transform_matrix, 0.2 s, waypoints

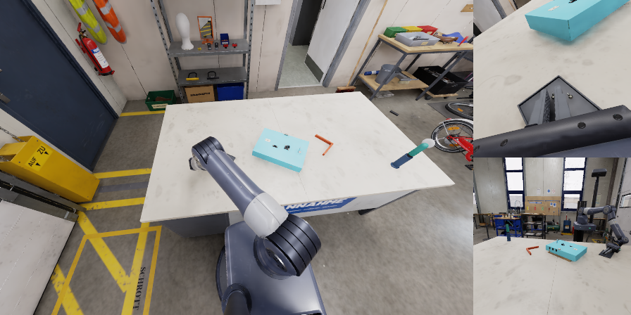R 611 145 20, 42 -78 -46, -88 -47 0, 11. Base. Head -6 54. Camera 14 147 842, 58 -6 -81, -10 -99 0
matrix: 0.222 -0.881 0.418 0.611 -0.405 -0.473 -0.783 0.145 0.887 0.005 -0.462 0.020; gripper: 0.011
base: 0.000 0.000 0.000
head: -0.103 0.941

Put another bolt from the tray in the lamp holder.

matrix: 0.221 -0.882 0.416 0.610 -0.408 -0.471 -0.782 0.144 0.886 0.003 -0.464 0.018
